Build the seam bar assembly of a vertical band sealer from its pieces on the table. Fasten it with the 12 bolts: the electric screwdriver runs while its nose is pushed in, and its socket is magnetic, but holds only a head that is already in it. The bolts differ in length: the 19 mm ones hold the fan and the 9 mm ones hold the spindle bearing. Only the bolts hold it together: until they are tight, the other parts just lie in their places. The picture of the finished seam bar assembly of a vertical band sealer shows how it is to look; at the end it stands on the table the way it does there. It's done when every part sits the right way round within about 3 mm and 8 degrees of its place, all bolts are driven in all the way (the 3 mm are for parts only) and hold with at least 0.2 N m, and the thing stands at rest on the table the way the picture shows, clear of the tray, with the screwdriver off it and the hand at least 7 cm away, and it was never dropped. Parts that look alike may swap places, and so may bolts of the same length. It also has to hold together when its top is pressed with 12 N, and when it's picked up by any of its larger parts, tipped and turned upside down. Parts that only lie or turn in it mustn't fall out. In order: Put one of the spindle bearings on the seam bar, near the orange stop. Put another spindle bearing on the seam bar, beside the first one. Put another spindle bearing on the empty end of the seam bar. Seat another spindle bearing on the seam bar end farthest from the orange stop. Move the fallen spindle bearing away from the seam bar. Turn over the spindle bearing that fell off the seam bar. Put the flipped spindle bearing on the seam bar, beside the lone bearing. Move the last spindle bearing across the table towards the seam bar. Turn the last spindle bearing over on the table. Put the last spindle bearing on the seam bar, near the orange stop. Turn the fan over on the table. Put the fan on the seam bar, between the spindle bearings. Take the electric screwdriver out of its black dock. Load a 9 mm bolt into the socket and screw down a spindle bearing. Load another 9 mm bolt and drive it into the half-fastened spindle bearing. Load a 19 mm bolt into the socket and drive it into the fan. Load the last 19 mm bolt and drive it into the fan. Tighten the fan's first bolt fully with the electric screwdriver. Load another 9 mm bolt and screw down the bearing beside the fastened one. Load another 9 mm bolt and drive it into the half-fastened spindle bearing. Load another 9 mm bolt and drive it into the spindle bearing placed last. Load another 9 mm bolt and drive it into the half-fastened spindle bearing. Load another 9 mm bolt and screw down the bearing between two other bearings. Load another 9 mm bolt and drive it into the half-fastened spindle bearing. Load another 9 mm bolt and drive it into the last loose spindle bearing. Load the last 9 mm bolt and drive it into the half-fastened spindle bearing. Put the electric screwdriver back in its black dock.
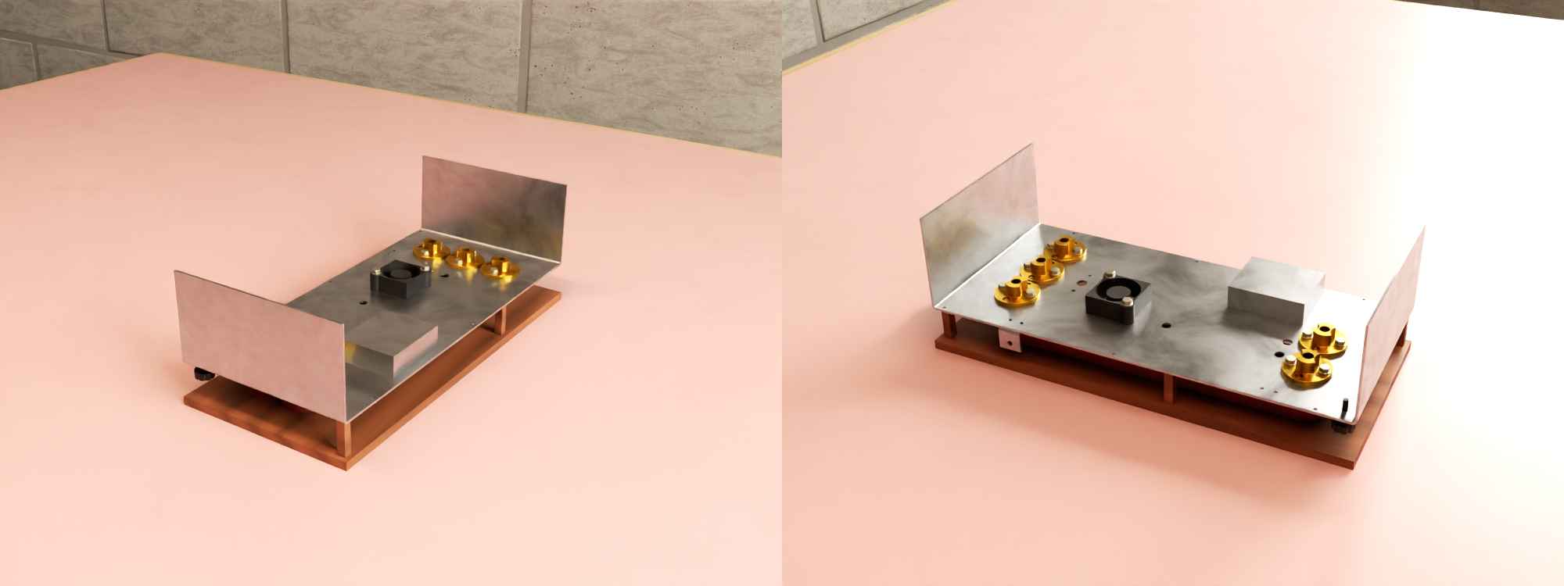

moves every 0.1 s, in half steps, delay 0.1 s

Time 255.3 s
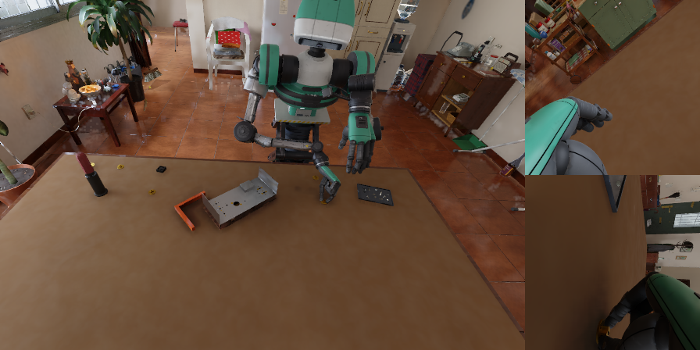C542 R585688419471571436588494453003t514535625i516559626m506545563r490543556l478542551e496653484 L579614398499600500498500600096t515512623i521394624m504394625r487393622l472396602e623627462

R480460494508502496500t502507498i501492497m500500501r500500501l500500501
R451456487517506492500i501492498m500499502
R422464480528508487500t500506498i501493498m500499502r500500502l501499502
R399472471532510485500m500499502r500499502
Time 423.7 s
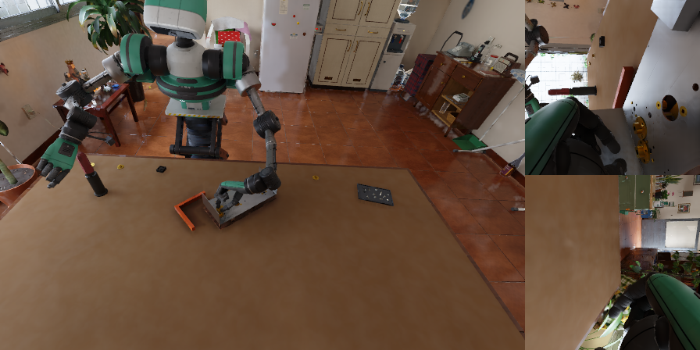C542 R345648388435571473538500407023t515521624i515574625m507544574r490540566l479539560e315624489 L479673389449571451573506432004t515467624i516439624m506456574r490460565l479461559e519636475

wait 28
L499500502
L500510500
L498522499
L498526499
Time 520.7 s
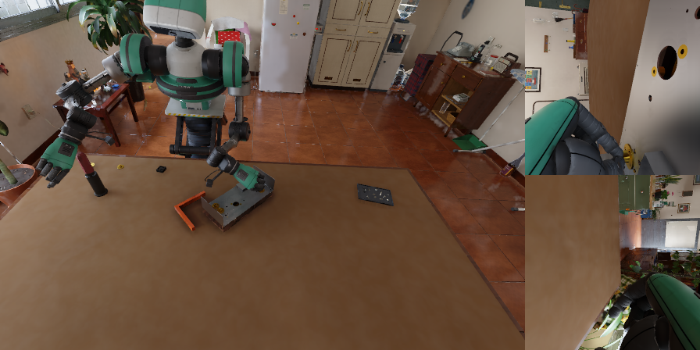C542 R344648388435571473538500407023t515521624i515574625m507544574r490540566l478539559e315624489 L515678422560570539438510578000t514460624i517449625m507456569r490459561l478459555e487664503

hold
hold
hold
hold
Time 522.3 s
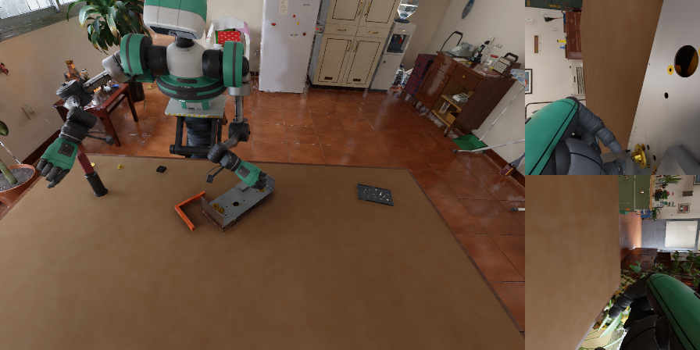C542 R345648388435571473538500407023t515521624i515574625m507544574r490540566l479539559e315624489 L516673422556571542438503578002t515465624i516441626m506456574r490460566l479461559e487664500

Lt500512500i499489500
hold
L500500500i500497500
hold
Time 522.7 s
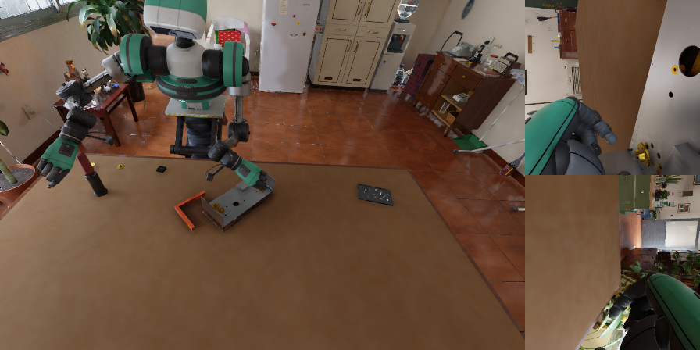C542 R345648388435571473538500407023t515521624i515574625m507544574r490540566l479539559e315624489 L515672422555571544438500578021t515478624i515428626m506456574r490460566l479461559e487663499

hold
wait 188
L500490500
L500478500t500499500i500501500
L503474502496492502500t500494500i500506500e506494487
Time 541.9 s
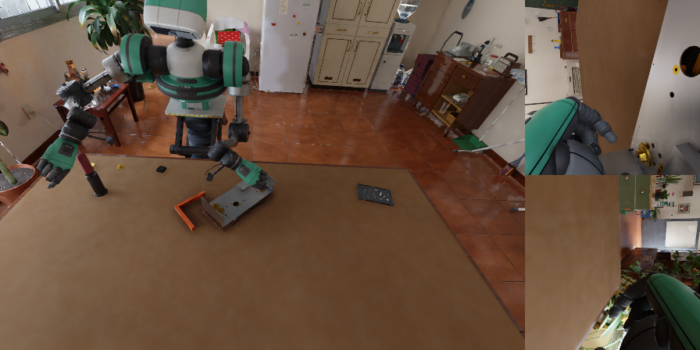C542 R345648388435571473538500407023t515521624i515574625m507544574r490540566l479539559e315624489 L515671422555571544438500578024t515480624i515427626m506456574r490460566l479461559e487663499

L507484504489482505500
L510496507486474507500t500495500i500506500
L509502508486472507500t500496500i500505500
L506510506489480505500t500497499i500505499
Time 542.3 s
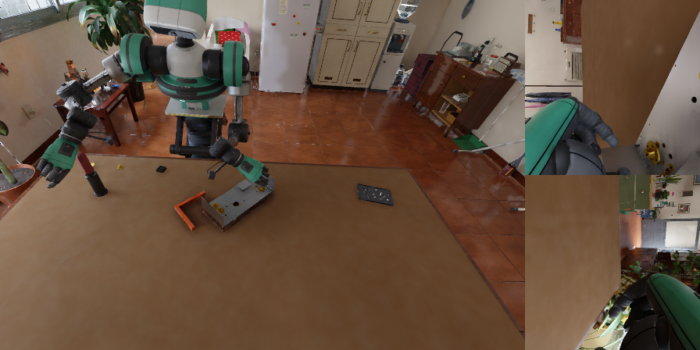C542 R345648388435571473538500407023t515521624i515574625m507544574r490540566l479539559e315624489 L517669423546576545428503569014t515474624i516433626m506456574r490460566l479461559e487662497

L502520504t501488497i502513496m500500498r500500498l500500499
L502522501t502482495i503519494m500500497r500500497l500500497
L500512500500500500500t501486496i502513496m500500497r500500497l501500497
Lt499509502i498489503m500500502r500500502l500500502
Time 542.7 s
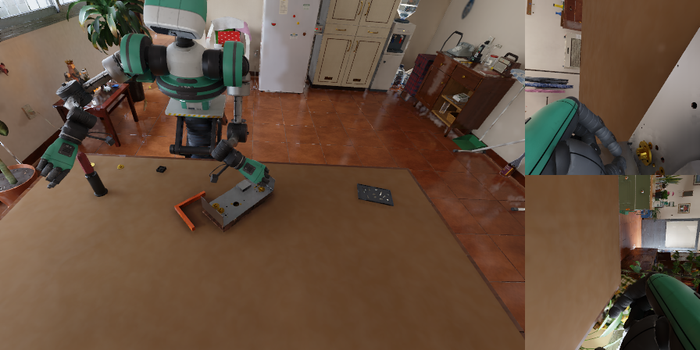C542 R345648388435571473538500407023t515521624i515574625m507544574r490540566l479539559e315624489 L517672423542579545424504565000t516460621i518449622m506456572r490460564l479461557e485662497

Lm500500502r500500502l500500502
Lt499509503m500500502r500500502
Lm500500501l500500501
hold
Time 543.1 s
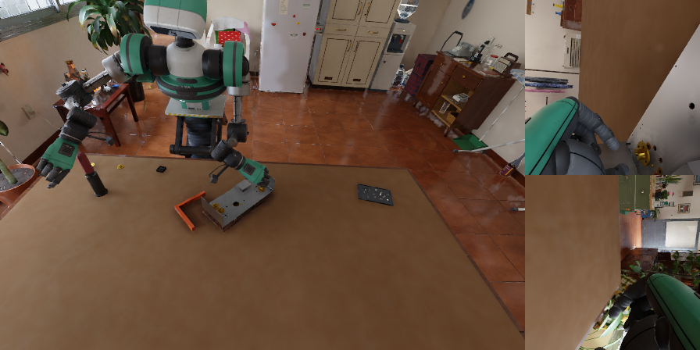C542 R345648388435571473538500407023t515521624i515574625m507544574r490540566l479539559e315624489 L517673423542579545424504565010t515471625i516436625m506456574r490460566l479461559e485662497

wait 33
L500510500
L500520500
L500524500500498500500
L500520500
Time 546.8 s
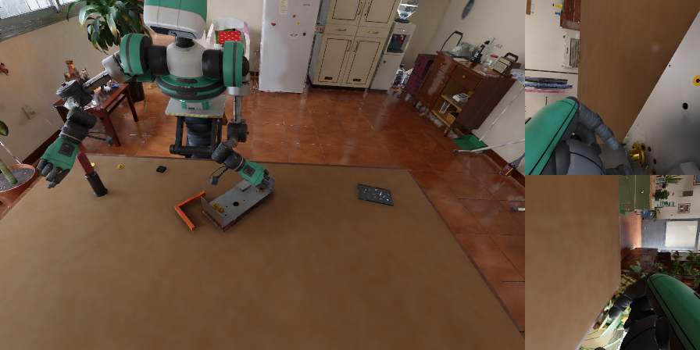C542 R345648388435571473538500407023t515521624i515574625m507544574r490540566l479539559e315624489 L517675423542579545424504565010t515471625i516436625m506456574r490460566l479461560e485663498

L500516500
L500514500
L500510500
L499510502
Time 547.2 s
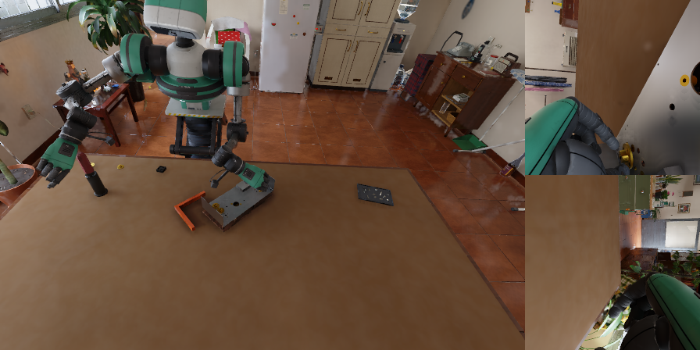C542 R345648388435571473538500407023t515521624i515574625m507544574r490540566l479539559e315624489 L517678423542579545423504564010t515471625i516436625m506456574r490460566l479461560e485663499

L499508502
L500506500
L500504500
L502504501
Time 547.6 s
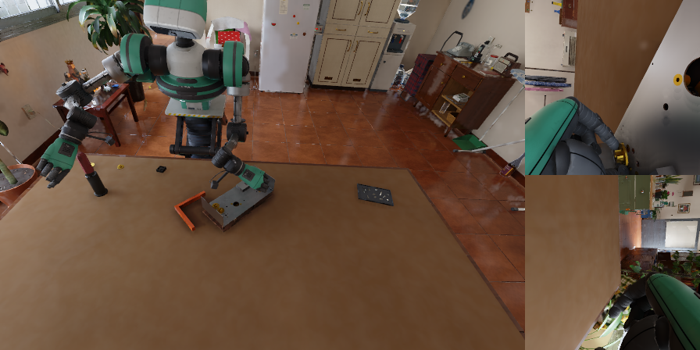C542 R345648388435571473538500407023t515521624i515574625m507544574r490540566l479539559e315624489 L517680423542579545423504564010t514471625i516436625m506456574r490460566l479461560e484663499

L502504501
Lt501494500i500503500
hold
Lt502494500i500504500
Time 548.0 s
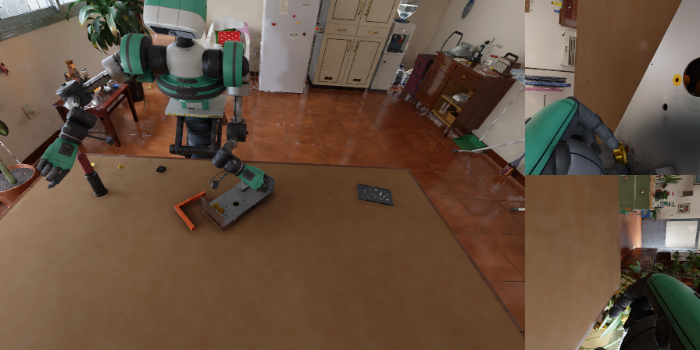C542 R345648388435571473538500407023t515521624i515574625m507544574r490540566l479539559e315624489 L517680423542579545423504564006t513468625i515437625m506456574r490460566l479461560e484663499

Lt502494500i500499500
hold
Lt501495500
Lt501495500
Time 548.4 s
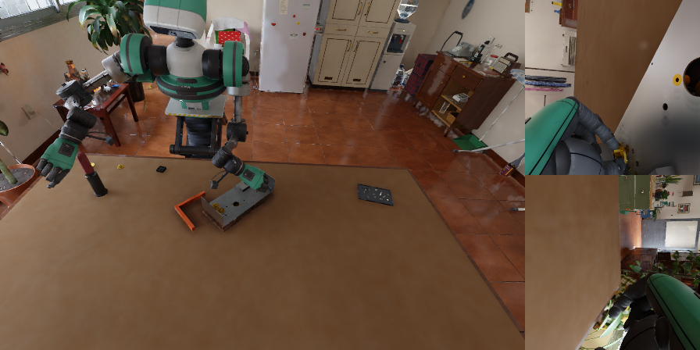C542 R344648388435571473538500407023t515521624i515574625m507544574r490540566l479539559e315624489 L517680423542579545423504564000t514462625i515437625m506456574r490460566l479461560e484663499

Lt501496499i500504499
Lt502492497i501510498m500501498r500500498l500500498
Lt503490496i502512497m500500497r500500497
Lt502489496i502513497m500500497r500500497l501500497
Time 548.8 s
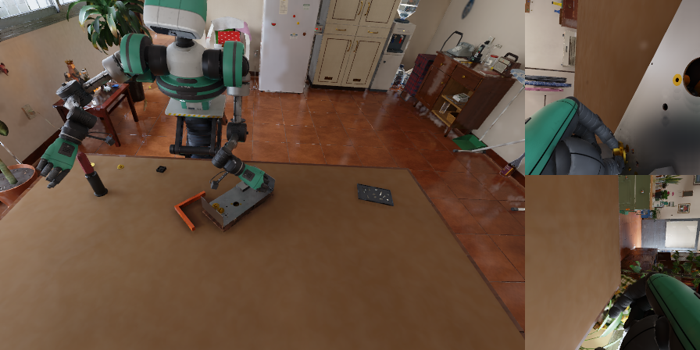C542 R345648388435571473538500407023t515521624i515574625m507544574r490540566l479539559e315624489 L517680423542579545423504564000t514459624i515438625m506456573r490460565l479461559e484663499

Lt502489496i502513496m500500497r500500497
Lm500500497r500500497l501499498
Lt501494498m500500497r500500497l500500498
Lm500500497r500499497l500500498
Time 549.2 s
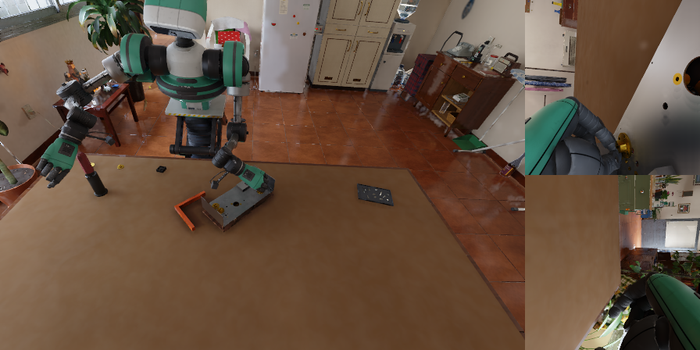C542 R345648388435571473538500407023t515521624i515574625m507544574r490540566l479539559e315624489 L517680423542579545423504564000t514453622i516446624m506456569r490460561l479460556e484663499

Li501506498m500500497r500499497l500500498
Lt502494498
Lt502501499i500502499m500500501r500501501l500500501
Lt502511502i499495501m500500506r500501506l500500504
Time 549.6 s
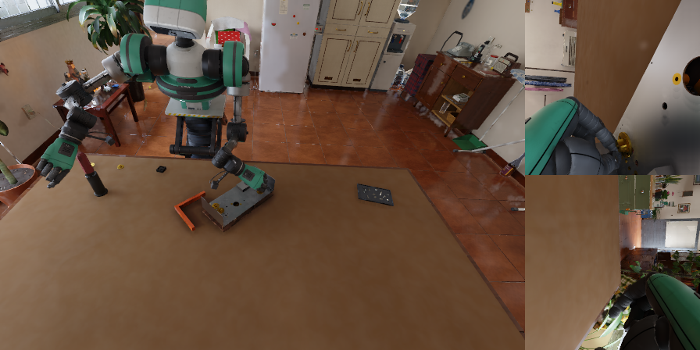C542 R345648388435571473538500407023t515521624i515574625m507544574r490540566l479539559e315624489 L517680424542578545423504564000t513453622i517446624m507456566r490459558l479460554e484663499

Lt502517502i499490502l500501505
Lm500500506r500500506l500500504
Lt501511501i499494501
Lt501508501l500500501
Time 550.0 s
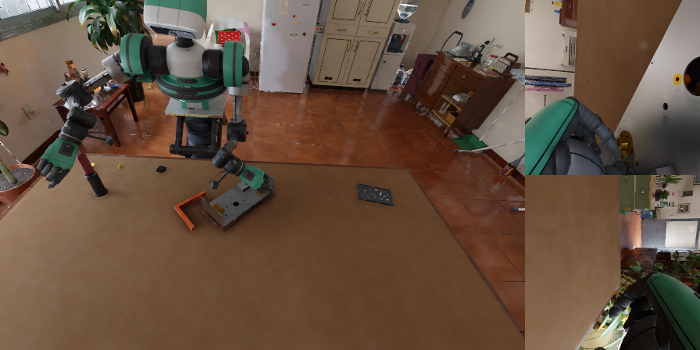C542 R345648388435571473538500407023t515521624i515574625m507544574r490540566l479539559e315624489 L517680423542579545423504564006t514467624i516437625m507456573r490460565l479461559e484663499

Lt502506501
hold
L500498500t502502501
L499492502t503501501
L500484500
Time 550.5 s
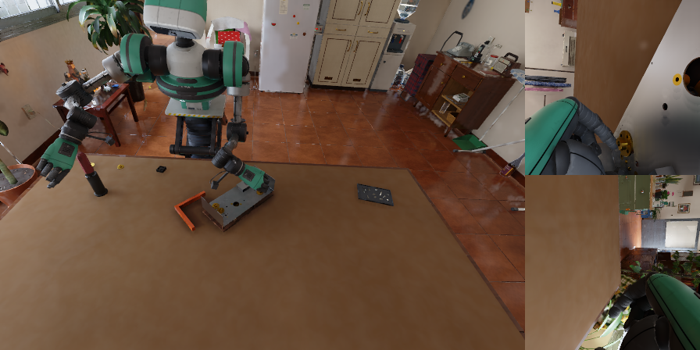C542 R345648388435571473538500407023t515521624i515574625m507544574r490540566l479539559e315624489 L517680423542579545423504564012t514473624i515436625m507456574r490460566l479461560e484663499

L500478500t501498500
L501472498t499497499
L501472498
L501482498
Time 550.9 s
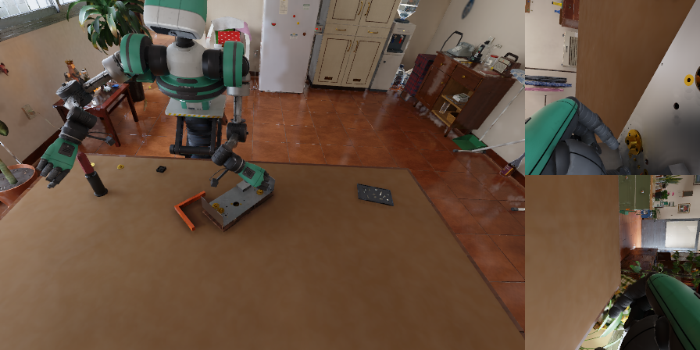C542 R345648388435571473538500407023t515521624i515574625m507544574r490540566l479539559e315624489 L517677423542579545423504564012t516473625i515436625m507456574r490460566l479461560e484663498

hold
hold
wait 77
L500490500
L498478499
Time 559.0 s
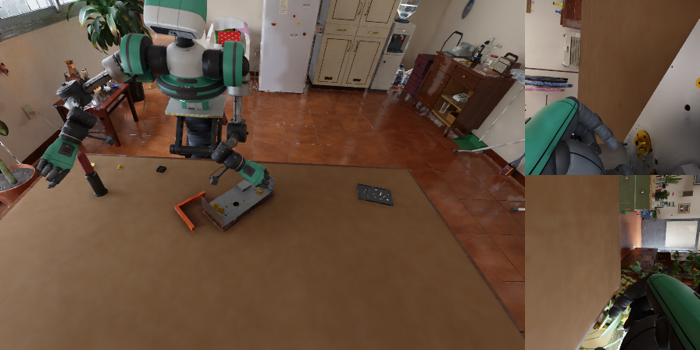C542 R345648388435571473538500407023t515521624i515574625m507544574r490540566l479539559e315624489 L517674423542579545423504564010t515470624i515436625m507456574r490460566l479461560e485662497

L494474494503504495500
L490482486510510485500
L489492481513516480500
L487500480514518478500
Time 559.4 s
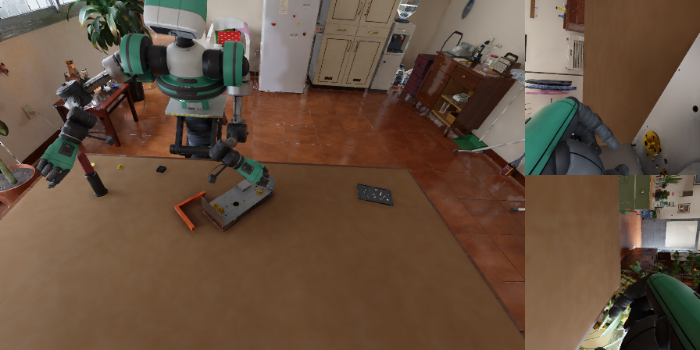C542 R345648388435571473538500407023t515521624i515574625m507544574r490540566l479539559e315624489 L516670422547576546425506566010t515471624i515436625m507456574r490460566l479461560e485662495

L489510483511512483500
L496520492506506492500
L499520497
L500512500
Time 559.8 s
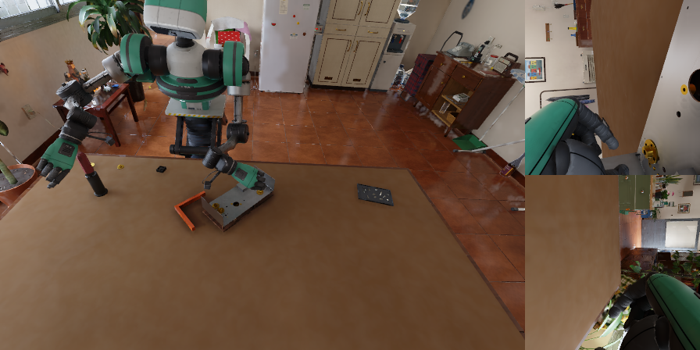C542 R345648388435571473538500407023t515521624i515574625m507544574r490540566l479539559e315624489 L514671419558566547432508573010t515471624i515436625m507456574r490460566l479461560e486661494

hold
hold
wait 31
L502504501
L502514501
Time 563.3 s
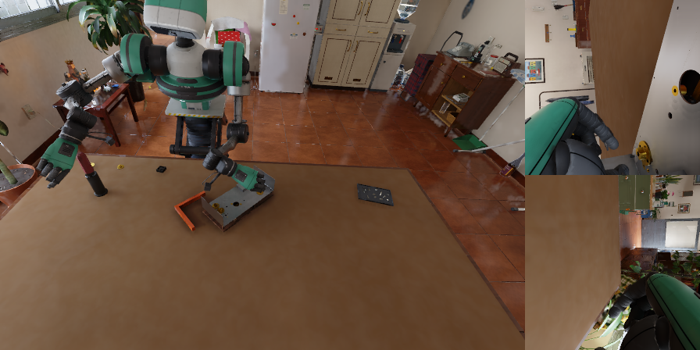C542 R345648388435571473538500407023t515521624i515574625m507544574r490540566l479539559e315624489 L514673418559566547432508573010t515471624i515436625m507456574r490460566l479461560e486661495

L502524501
L500524500
L500520500
L498514499
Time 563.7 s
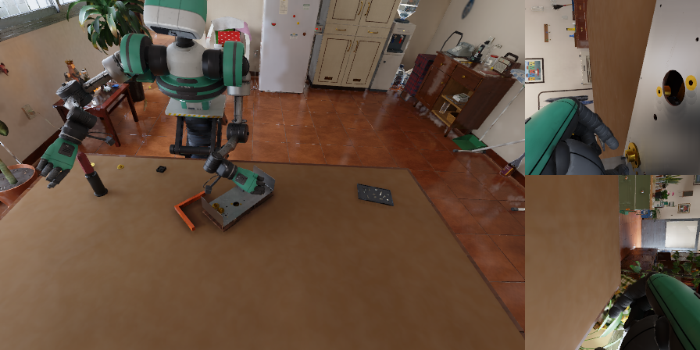C542 R345648388435571473538500407023t515521624i515574625m507544574r490540566l479539559e315624489 L515677418559566547432508573010t515470624i515436625m507456574r490460566l479461560e486662496

L499512502
L499510502
L499510502
L500506500
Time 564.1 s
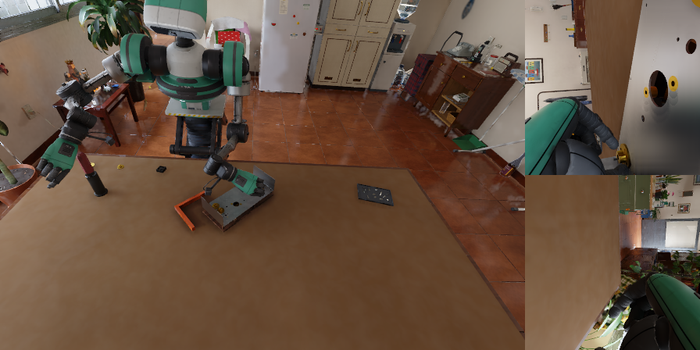C542 R345648388435571473538500407023t515521624i515574625m507544574r490540566l479539559e315624489 L515680419559566547432508573010t515471624i515436625m507456574r490460566l479461560e485662496

L500506500
hold
L499504502t502501501
Li500501500
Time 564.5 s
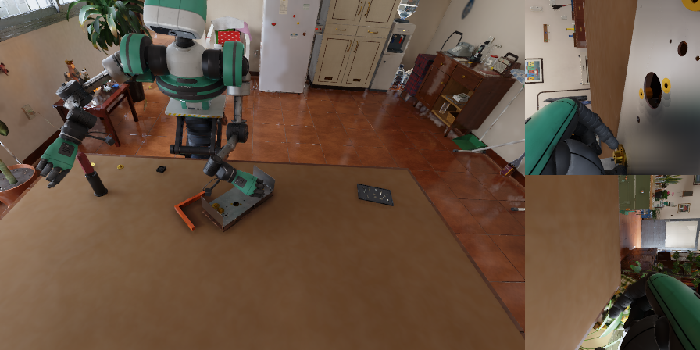C542 R344648388435571473538500407023t515521624i515574625m507544574r490540566l479539559e315624489 L514680418559566547432508573010t513470624i515435625m507456574r490460566l479461560e485662496

L502504501t502497501i500505500
Lt502495500
Lt503494500i501506500
Lt503498500i501502500
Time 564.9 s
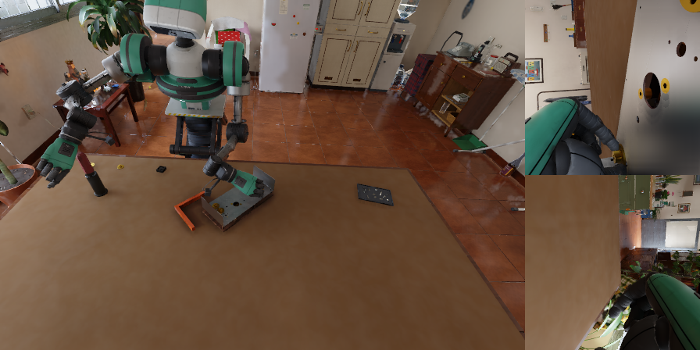C542 R344648388435571473538500407023t515521624i515574625m507544574r490540566l479539559e315624489 L514680418559566547432508573005t512468625i515439626m507456574r490460566l479461560e485662496

Lt503494498i501507498m499500499r500500499l500500499
Lt503489497i502512496m500500497r500500497l500500497
Lt503487496i502514495l501500497
Lm500500497r500500497
